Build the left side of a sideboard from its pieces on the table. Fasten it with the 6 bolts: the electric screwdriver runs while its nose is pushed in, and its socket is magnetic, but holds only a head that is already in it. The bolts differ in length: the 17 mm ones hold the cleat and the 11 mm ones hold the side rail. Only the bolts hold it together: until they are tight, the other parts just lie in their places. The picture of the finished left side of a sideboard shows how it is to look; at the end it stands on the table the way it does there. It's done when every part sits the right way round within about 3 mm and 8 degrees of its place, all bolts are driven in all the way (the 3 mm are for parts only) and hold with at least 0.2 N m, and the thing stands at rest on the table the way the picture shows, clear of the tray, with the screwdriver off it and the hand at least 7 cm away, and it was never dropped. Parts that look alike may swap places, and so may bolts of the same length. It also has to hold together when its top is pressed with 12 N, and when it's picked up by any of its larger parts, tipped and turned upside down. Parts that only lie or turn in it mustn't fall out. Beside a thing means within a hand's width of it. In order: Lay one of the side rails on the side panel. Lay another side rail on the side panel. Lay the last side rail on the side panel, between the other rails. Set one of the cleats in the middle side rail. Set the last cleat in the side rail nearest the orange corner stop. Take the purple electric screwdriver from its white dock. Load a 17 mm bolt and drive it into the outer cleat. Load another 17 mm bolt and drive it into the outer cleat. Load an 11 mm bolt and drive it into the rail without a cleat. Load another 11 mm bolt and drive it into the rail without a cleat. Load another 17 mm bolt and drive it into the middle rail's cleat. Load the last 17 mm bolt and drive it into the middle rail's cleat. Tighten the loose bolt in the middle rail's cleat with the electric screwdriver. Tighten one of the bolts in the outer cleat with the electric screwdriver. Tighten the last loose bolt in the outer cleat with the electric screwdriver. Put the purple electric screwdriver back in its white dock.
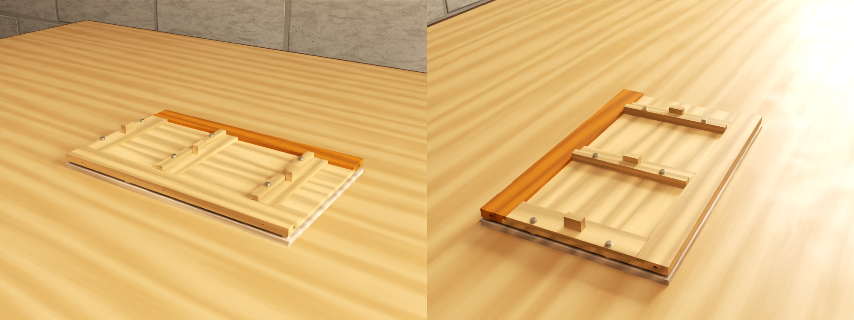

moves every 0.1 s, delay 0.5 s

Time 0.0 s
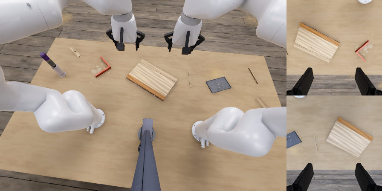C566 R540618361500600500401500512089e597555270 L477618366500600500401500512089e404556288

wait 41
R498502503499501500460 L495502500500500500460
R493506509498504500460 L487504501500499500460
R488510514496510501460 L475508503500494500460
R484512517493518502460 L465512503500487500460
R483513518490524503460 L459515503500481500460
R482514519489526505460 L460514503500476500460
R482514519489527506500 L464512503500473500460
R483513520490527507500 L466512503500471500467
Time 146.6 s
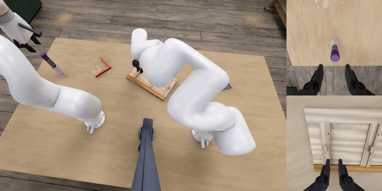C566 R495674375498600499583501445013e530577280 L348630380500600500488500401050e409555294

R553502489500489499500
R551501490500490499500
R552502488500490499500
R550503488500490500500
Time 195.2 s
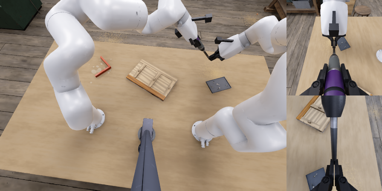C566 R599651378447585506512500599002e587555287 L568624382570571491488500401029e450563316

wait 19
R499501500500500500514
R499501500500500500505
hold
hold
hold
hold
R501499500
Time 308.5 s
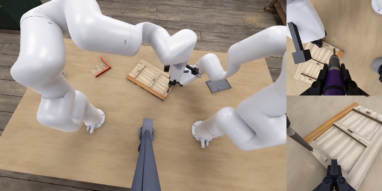C566 R545686355430570490486500599000e598559299 L536649338503600500488500401029e439556301

hold
L500500501
L500501500
L500502500
L499502499
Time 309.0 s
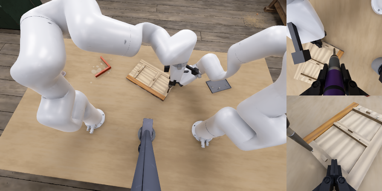C566 R545686355430570490486500599000e598559299 L536649338504600500488500401029e439556301

hold
hold
L500502500
hold
hold
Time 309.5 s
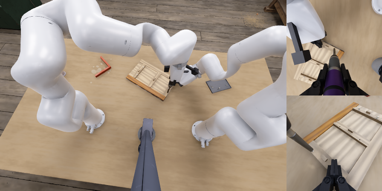C566 R545686355430570490486500599000e598559299 L536650338504600500488500401029e439556301

hold
hold
hold
hold
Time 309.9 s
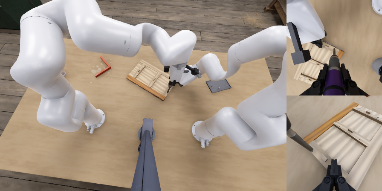C566 R545686355430570490486500599000e598559299 L536650338504600500488500401029e439556301

L499501500
L500499500
L500498500
L500496499
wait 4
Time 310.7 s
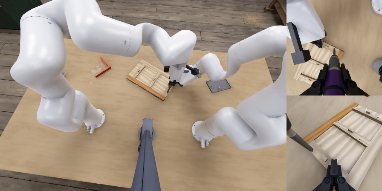C566 R545686355430570490486500599000e598559299 L536650338504600500488500401029e439556301

L500500501
hold
L500501500
hold
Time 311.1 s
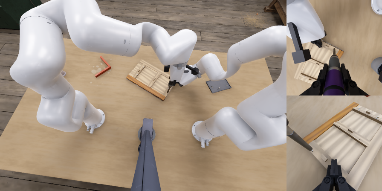C566 R545686355430570490486500599000e598559299 L536649338504600500488500401029e438556301

hold
L500500500
L500501500
hold
L500501500
hold
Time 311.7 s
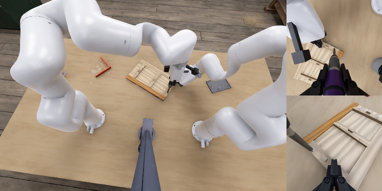C566 R545686355430570490486500599000e598559299 L536649338504600500488500401029e439556301

hold
hold
hold
hold
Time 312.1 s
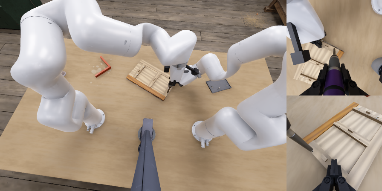C566 R545686355430570490486500599000e598559299 L536650338504600500488500401029e439556301

L500499500500500501500
hold
hold
hold
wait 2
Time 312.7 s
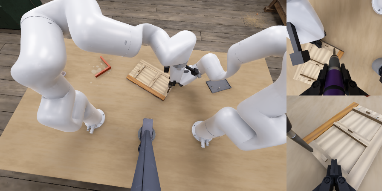C566 R545686355430570490486500599000e598559299 L536650338504600500488500401029e439556301

L499500500
hold
hold
L500500500
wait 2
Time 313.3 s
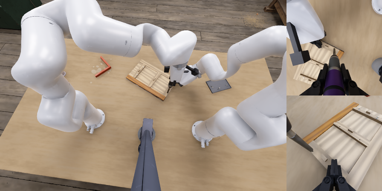C566 R545686355430570490486500599000e598559299 L536650338503600500488500401029e439556301

hold
hold
hold
hold
